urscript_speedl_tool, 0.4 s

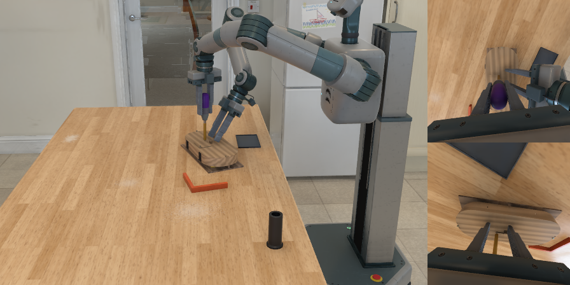R -4 731 1952, -49 84 -21, 39 0 -92, 50. L -42 618 1939, -2 100 1, 85 1 53, 34. Base. Camera 1562, 0 36 93, 100 1 0

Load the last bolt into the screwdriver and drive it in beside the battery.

speedl(in_tool([0.000, 0.000, 0.000, 0.00, 0.00, 0.00]), a=5) # right
rq_move(156) # right
speedl(in_tool([0.006, -0.005, 0.000, 0.00, 0.00, 0.00]), a=5) # left
rq_move(206) # left
set_base([0.000, 0.000, 0.000])
